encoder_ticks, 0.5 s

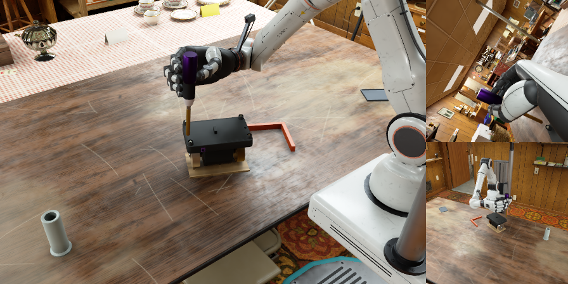R joints -7 29 111 54 118 -85, 476 330 317, -70 70 14, 71 71 1, 27, tips 19 37 177, 30 85 178, 6 86 178, -17 86 172, -39 83 155. Torso joints 428. Camera -271 785 766, 66 -46 -60, -58 -82 0
1973,2376,3308,2657,3392,1079,27,19,37,177,30,85,178,6,86,178,-17,86,172,-39,83,155,428

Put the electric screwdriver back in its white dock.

1973,2374,3309,2657,3393,1081,13,23,75,165,29,64,170,6,75,173,-17,81,171,-39,83,155,428
